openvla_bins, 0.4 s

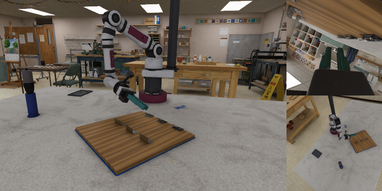R 2 47 718, 67 50 -56, 59 11 80, 11. Camera 295, 2 -97 -26

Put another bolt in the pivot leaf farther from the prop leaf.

63 110 146 76 85 199 35
